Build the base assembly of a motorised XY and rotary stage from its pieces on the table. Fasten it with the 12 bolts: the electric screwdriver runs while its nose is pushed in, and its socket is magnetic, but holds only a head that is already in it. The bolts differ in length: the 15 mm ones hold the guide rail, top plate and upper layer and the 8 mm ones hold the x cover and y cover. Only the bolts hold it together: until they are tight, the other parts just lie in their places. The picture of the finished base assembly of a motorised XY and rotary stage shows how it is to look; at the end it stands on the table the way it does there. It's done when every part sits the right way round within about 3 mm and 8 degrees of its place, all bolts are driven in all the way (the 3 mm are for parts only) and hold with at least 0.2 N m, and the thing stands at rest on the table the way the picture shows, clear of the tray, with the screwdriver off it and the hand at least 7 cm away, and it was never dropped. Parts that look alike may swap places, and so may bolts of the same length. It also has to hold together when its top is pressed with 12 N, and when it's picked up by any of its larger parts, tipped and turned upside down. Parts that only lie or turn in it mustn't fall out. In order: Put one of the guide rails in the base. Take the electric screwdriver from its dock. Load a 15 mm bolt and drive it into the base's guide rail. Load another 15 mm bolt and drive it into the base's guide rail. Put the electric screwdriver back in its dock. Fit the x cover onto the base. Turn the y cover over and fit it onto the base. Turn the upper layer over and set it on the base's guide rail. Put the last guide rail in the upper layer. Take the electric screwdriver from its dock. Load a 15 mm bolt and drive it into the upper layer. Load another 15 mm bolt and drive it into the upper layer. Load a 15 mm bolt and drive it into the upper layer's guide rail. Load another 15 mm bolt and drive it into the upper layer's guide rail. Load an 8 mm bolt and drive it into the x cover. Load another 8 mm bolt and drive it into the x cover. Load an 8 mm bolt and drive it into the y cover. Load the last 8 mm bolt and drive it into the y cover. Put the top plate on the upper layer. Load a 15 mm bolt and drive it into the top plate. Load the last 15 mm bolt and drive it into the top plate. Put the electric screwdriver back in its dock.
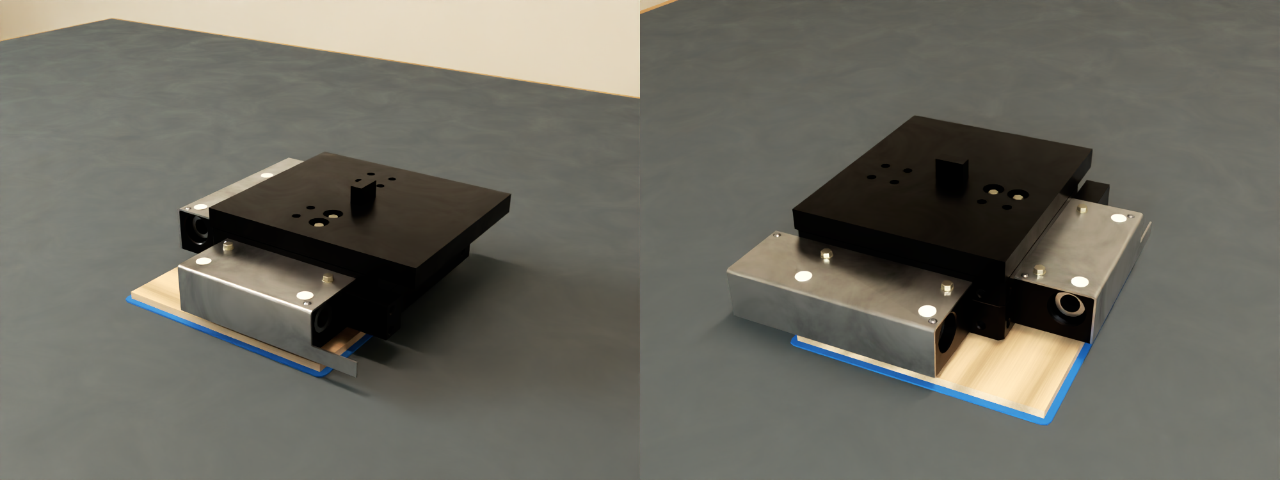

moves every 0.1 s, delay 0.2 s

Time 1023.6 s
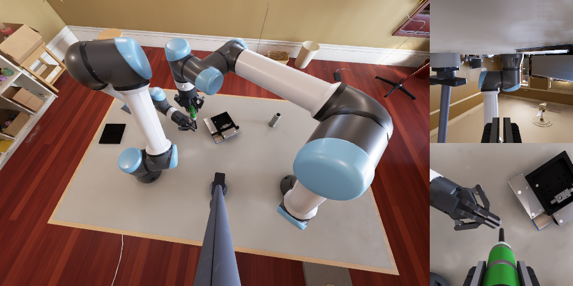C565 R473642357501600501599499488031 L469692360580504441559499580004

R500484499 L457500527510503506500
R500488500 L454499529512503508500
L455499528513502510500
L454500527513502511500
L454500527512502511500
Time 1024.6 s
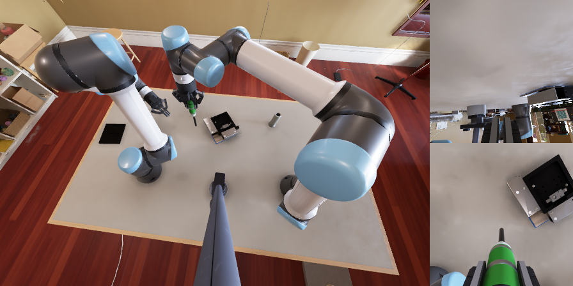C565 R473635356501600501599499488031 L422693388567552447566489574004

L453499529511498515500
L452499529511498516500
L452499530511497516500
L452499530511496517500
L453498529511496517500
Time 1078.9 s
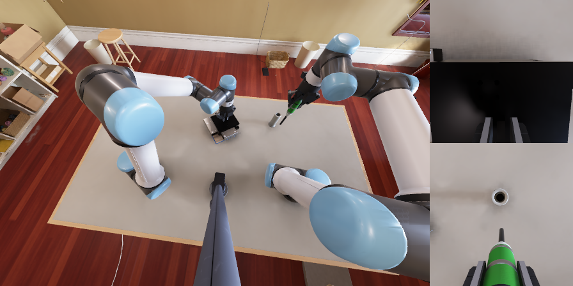C565 R597641362501600503599500488031 L517693380502600502590498544018

L500476500
L499474500
L499477500
L500484500
L500491501
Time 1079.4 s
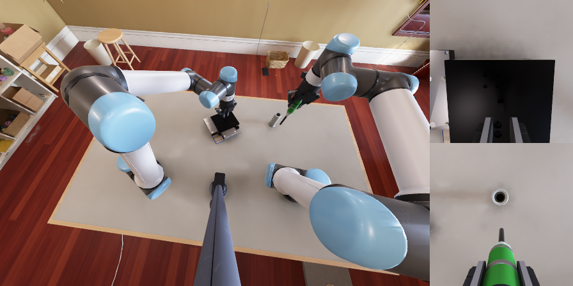C565 R597641362501600503599500488031 L516681379502600502590498544018

L500496500
L500499500
hold
hold
hold
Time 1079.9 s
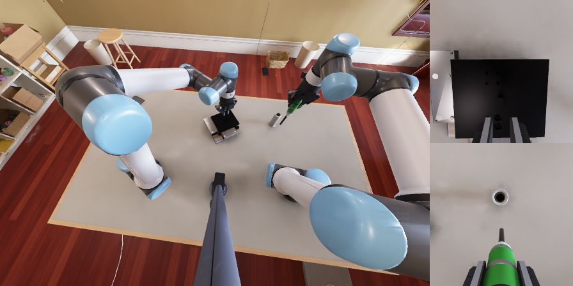C565 R597641362501600503599500488031 L516678380502600502590498544018

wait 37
R499499500 L498500500500501500491
R495499500 L492501502500504500500
R490498499 L482502505500508500500
R482498499 L469502509500514501500
R473498499 L458502513500519501500
R467499499 L452502513500522501500
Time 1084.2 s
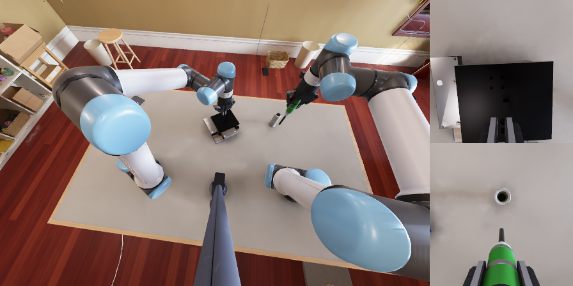C565 R595641362501600503599500488031 L513679380502600502593498538007

R464499499 L450502513500523501500
R464498499 L452502515500524501500
R463497498500500501500 L452502517500524501500
R463497498 L451502516500523501500
R462498499 L451502515501523501500
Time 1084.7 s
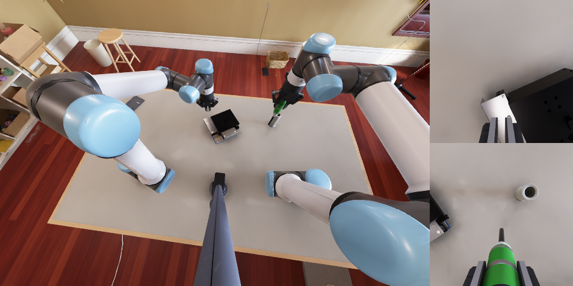C565 R577641361501600503599499488031 L487680388501600501600499498007

R462497499 L451502516501524502500
R463497498 L452503516500523502500
R463497497 L451503516500523502500
R464497498 L450504514500524501500
R464497499 L450504515500524501500
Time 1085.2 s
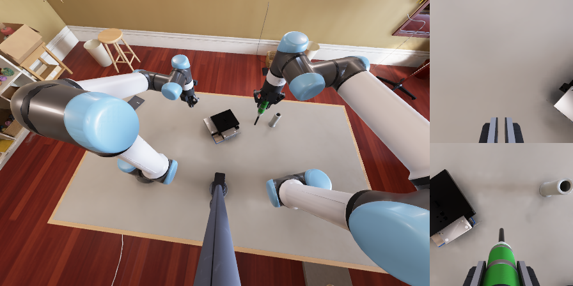C565 R557639360501600503599499488031 L461681396501600502589500455007

R463498500 L449504516500523502500
R463498499 L450504515500523502500
R463497499 L451504515500523501500
R462497499 L450503516500523501500
R462498498 L450501516500523501500
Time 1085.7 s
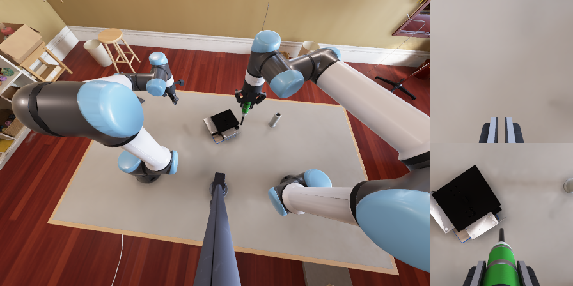C565 R536638359501600503599499488031 L433683404501600501561501421007

R461498498 L448501516500524501500
R462497498 L449502515500524501500
R463497498 L448502515500524501500
R464497499 L449501515500523501500
R464497499 L450502515500523501500
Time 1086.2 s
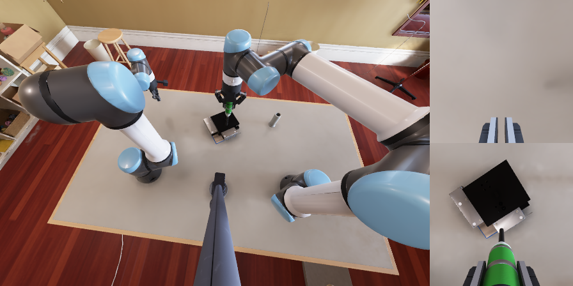C565 R515637358501600503599499488031 L405684413501600501520501402007

R463496499 L450503516501524501500
R463497499 L451503515501523501500
R463498499 L451504514500522501500
R463497498 L455508513500521501500
R463496498 L461515511500518500500
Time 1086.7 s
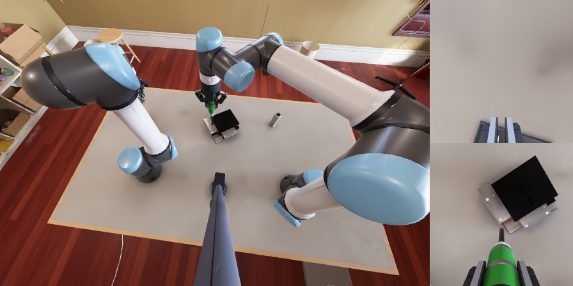C565 R495636358501600503599500488031 L378686421500600501476501403007

R467497499 L476526507500512500500
R472499499 L488535503500506501500
R481500499 L497531501
R488499499500500501500 L500521500
R495499499 L501510500
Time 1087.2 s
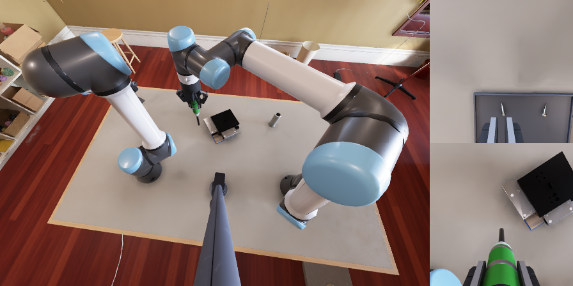C565 R476635357501600503599500488031 L360696426501600500450500413007

hold
hold
hold
hold
hold
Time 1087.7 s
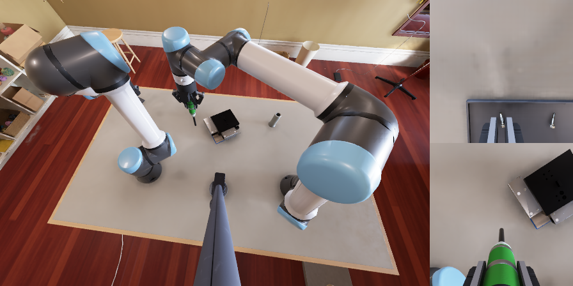C565 R473635356500600503599500488031 L360702425500600500450500413007

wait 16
L500501500500501500500
L500504499
L500508499
L500511499
L499512499
L499511500
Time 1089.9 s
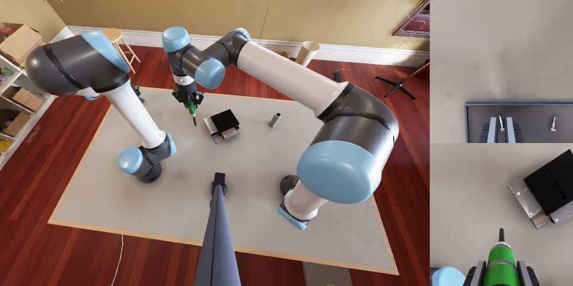C565 R473635356500600503599500488031 L360704425500600500449500414007

L499508500
L500505500
L500503500
hold
hold
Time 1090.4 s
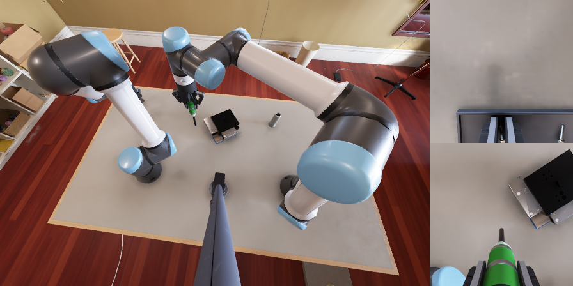C565 R473635356500600503599500488031 L360709425500600500449500414007

hold
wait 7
L500501500500500500497
hold
hold
hold
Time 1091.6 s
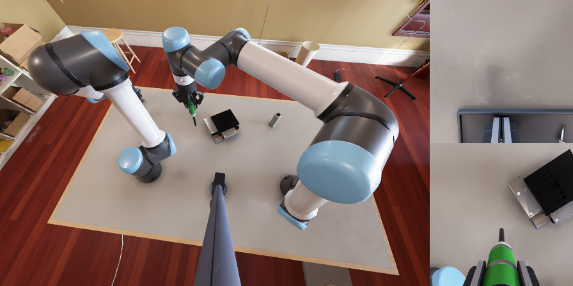C565 R473635356500600503599500488031 L360708425500600501449500414000

hold
hold
hold
hold
hold
hold
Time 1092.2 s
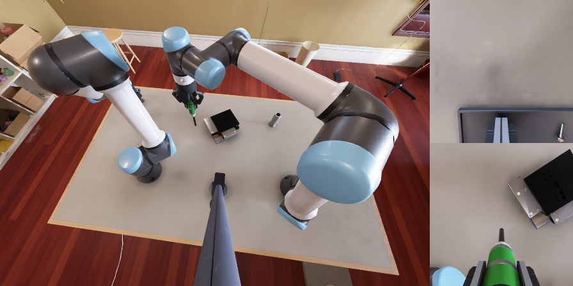C565 R473635356500600503599500488031 L360708425500600501449500414000

hold
hold
hold
L500504499500500499504
hold
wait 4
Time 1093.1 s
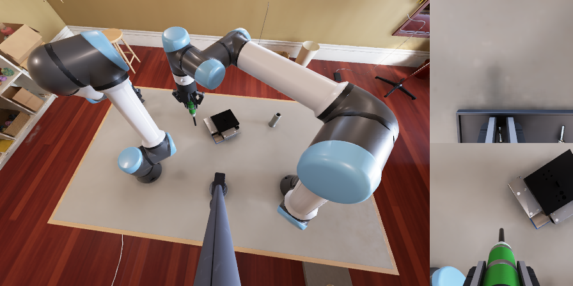C565 R473635356500600503599500488031 L360709425500600501449501414010

L500501500
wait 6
L500500500
L500496500
L500491499
L500486500
L500484500
L500487500
L500492500
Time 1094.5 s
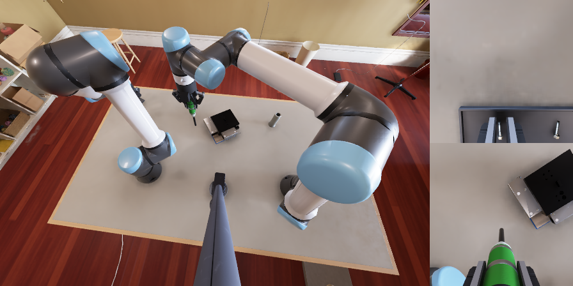C565 R473635356500600503599500488031 L360705425500600501449501414010

L500496501
hold
hold
hold
hold
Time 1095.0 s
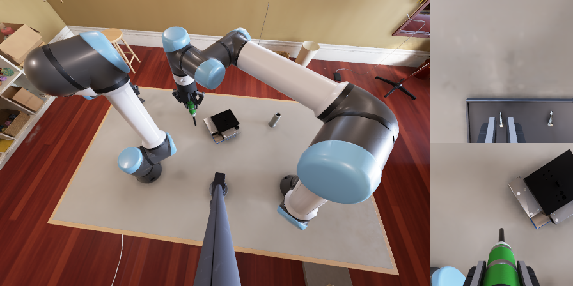C565 R473635356500600503599500488031 L360701425500600501449501414010

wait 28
L500501500500500500503
L500504500500499500500
L500508500500498500496
L500512500499497501500
L499513501499497501500
L499511501500498500500
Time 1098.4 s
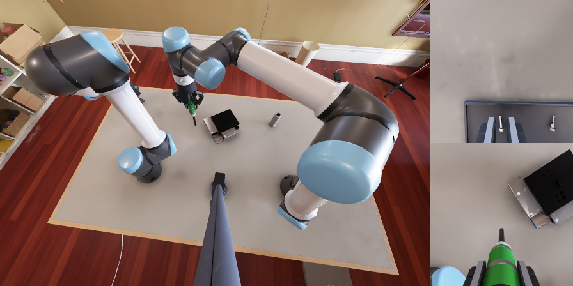C565 R473635356500600503599500488031 L360704425500600501451501413006

L500509500
L500506500
hold
L500501500
hold
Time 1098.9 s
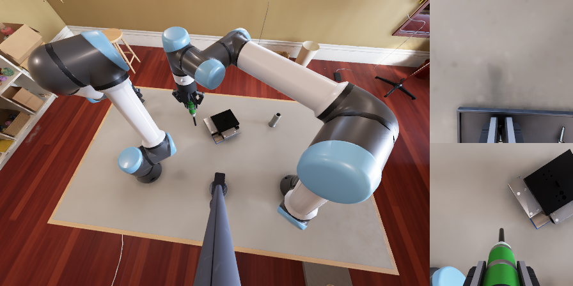C565 R473635356500600503599500488031 L360709425500600500453500412007

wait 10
L500501500500500500497
hold
hold
hold
hold
hold
